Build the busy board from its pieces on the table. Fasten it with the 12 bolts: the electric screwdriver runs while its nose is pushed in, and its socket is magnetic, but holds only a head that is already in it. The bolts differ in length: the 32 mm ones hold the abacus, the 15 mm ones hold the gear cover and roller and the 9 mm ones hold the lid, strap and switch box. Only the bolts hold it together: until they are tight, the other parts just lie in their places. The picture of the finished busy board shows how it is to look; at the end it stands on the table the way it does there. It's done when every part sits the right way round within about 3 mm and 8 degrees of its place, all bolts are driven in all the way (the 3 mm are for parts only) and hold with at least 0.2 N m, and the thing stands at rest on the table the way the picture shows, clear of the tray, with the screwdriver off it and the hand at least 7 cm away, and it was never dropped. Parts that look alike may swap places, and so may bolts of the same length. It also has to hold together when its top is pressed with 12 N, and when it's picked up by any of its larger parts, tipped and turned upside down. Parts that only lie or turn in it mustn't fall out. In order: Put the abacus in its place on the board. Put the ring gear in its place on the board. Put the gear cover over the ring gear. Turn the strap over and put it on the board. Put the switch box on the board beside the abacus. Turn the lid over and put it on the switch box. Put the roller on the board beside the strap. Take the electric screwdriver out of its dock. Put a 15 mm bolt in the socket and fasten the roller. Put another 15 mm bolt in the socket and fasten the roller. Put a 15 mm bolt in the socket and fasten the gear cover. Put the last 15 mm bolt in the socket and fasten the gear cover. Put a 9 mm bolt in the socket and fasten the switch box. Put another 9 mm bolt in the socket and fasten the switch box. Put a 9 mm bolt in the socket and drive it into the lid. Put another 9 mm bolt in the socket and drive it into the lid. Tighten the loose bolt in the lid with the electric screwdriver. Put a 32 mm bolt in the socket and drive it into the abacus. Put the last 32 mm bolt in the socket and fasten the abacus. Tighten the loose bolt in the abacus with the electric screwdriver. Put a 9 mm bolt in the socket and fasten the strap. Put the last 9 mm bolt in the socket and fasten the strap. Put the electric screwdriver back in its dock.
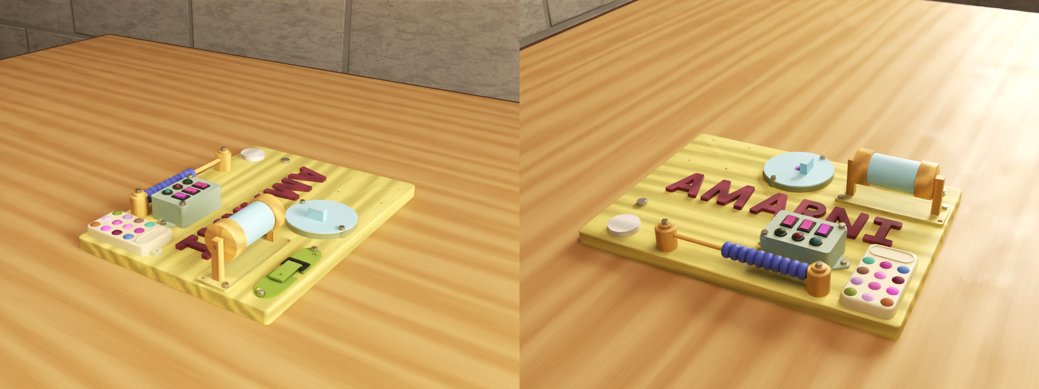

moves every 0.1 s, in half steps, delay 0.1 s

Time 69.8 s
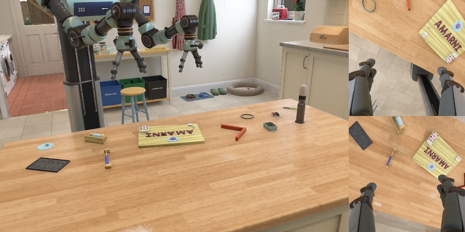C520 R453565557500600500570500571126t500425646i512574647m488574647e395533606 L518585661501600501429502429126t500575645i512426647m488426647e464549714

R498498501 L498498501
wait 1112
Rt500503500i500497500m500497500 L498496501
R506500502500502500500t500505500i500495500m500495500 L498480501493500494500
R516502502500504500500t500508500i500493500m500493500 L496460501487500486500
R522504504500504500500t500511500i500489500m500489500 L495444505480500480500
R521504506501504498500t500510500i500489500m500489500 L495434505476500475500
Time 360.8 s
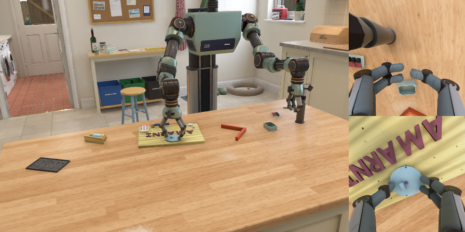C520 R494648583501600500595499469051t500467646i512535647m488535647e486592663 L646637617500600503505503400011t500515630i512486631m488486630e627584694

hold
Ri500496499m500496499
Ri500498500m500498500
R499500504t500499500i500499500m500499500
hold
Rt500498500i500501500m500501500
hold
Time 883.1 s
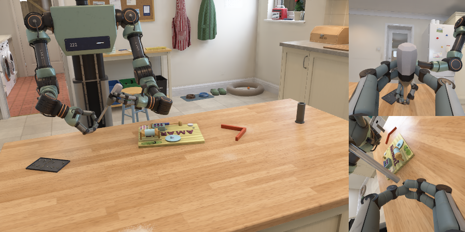C520 R408630570577558527480562424000t500495629i512504630m488503630e337595630 L430596577411466469467501594027t500521644i512477646m488477646e455593665

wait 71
L499498502
L501500502
L501500502
L501500502
L501502502
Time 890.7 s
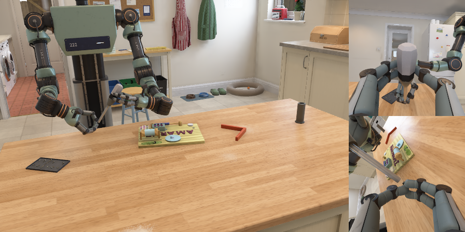C520 R408630570577558527480562424000t500495629i512504630m488503630e337595630 L431597577411466469467501594027t500521644i512477646m488477646e455593665

hold
L497500503
L495500503
L496502501
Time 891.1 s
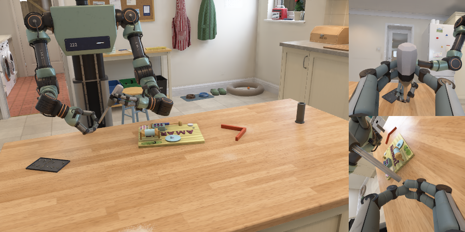C520 R408630570577558527480562424000t500495629i512504630m488503630e337595630 L431598577411466469467501594027t500521644i512477646m488477646e455593665

L496500501
L496500501
L496500501
L496500501
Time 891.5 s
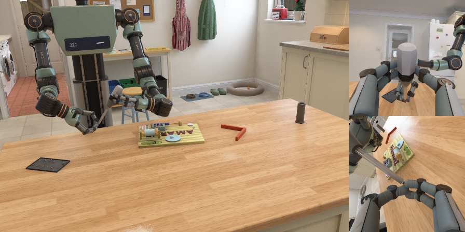C520 R408630570577558527480562424000t500495629i512504630m488503630e337595630 L431599577411466469467501594027t500521644i512477646m488477646e455593664

hold
L497500503
R499496502 L495500503
R499498502 L496500501
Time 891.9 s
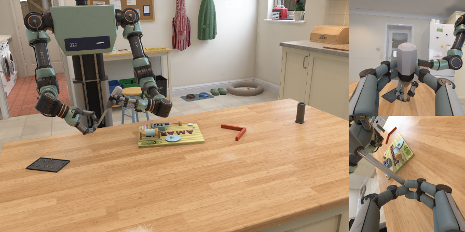C520 R408630570577558527480562424000t500495629i512504630m488503630e337595630 L430599577411466469467501594027t500521644i512477646m488477646e455593664

hold
hold
hold
L499496504
L501494504
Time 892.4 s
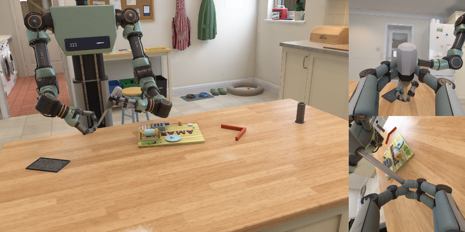C520 R408630570577557527480562424000t500495629i512504630m488503630e337595630 L430600577411466469467501594027t500521644i512477646m488477646e455593664

L501492504
L503490503
hold
Rt500501499i500498499m500499499 L499492502
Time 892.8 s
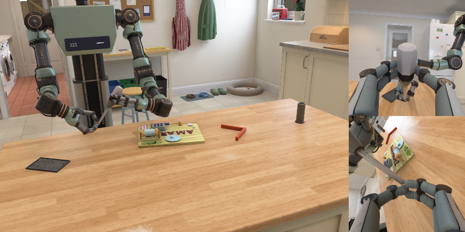C520 R408629570577557527481562424000t500495629i512504630m488503630e337595630 L431599577411466469467501594027t500521644i512477646m488477646e455593665

Rt500502499m500498499
hold
hold
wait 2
L499496502
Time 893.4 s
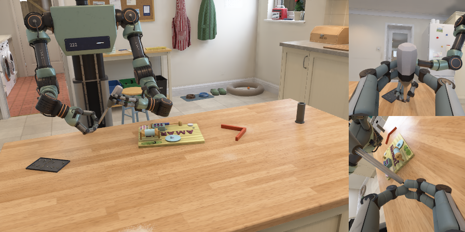C520 R408630570577558527480562424000t500494629i512504631m488503630e337595630 L431599577411466469467501594027t500521644i512477646m488477646e455593665

hold
hold
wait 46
Rt500501499i500500499m500500499 L501492502
R498500501t500496500i500505500m500505500 L503488503
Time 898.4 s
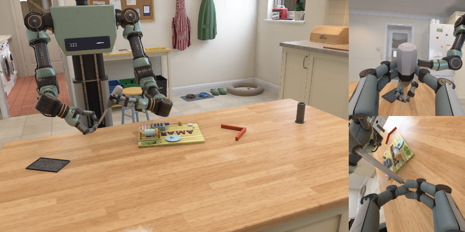C520 R408630570577558527480562424000t500494629i512504631m488503630e337595630 L431599577411466469467501594027t500521644i512477646m488477646e455593665

R496504501t500491501i500510500m500511500 L515480506502494499500
R494506500t500490500i500511500m500511500 L526470511508484494500
R496504501t500493500 L529474516513470489500
L528486518518456486500
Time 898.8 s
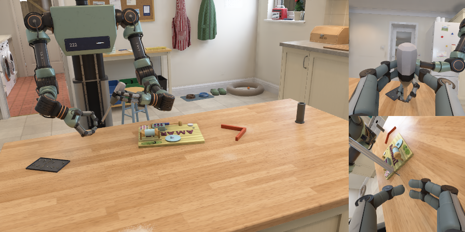C520 R407631569577558527480562424010t500486629i512513630m488513630e336595630 L435594578413471460459498591027t500521644i512477646m488477646e457594670

R499498504i500501500 L527496515523448485500
L526498513523446483500
L524498511524444481500
L524498511524444481500
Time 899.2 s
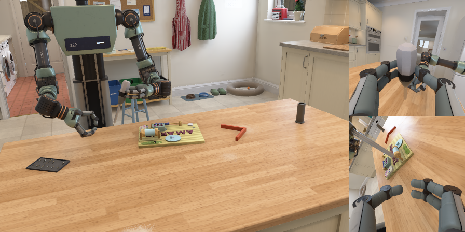C520 R407631570577558527480562424014t500484629i512515630m488515630e336595630 L442595579433491427427491568027t500521644i512477646m488477646e458598695

L524496511521448485500
L521494508518456486500
L517496507518458486500
L517500507516460488500
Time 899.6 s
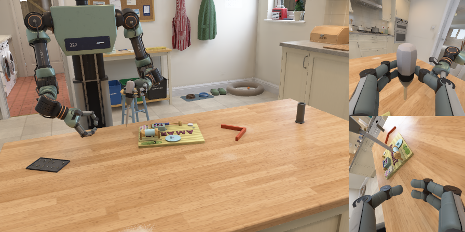C520 R407631570577558527480562424014t500484629i512515630m488515630e336595630 L448595580464511407407493536027t500521644i512477646m488477646e453597711

L515502506516460488500
L515510506516462488500
L513536506513468489500
L509558505510478492500
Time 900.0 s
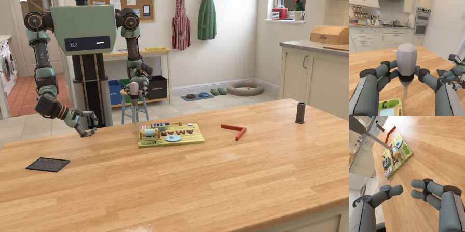C520 R407631569577558527480562424014t500484629i512515630m488515630e336595630 L453598581493524403400500507027t500521644i512477646m488477646e437598713

L503558505505490497500
L501542504
L499522504
hold
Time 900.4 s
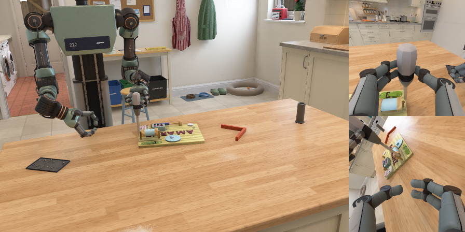C520 R407631569577558527480562424014t500484629i512515630m488515630e336595630 L454610582501528404400502500027t500521644i512477646m488477646e428598713

hold
hold
hold
hold
